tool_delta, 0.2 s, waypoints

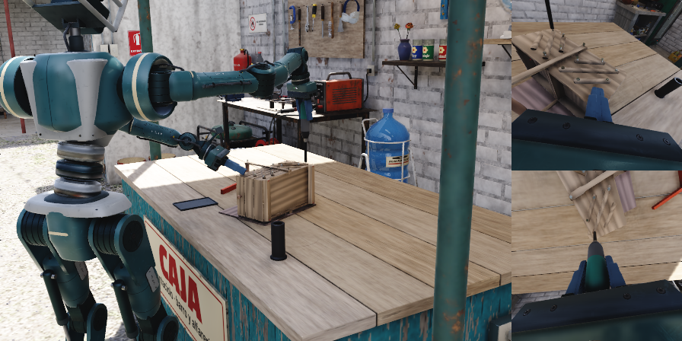R 167 269 1857, 14 99 9, -56 0 83, 32. L -61 431 1747, 86 47 -19, -22 1 -98, 0. Base. Camera 599, -1 24 97, 100 3 0

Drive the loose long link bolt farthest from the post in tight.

R501499500500500500468 L499500500500500500500 B500500500
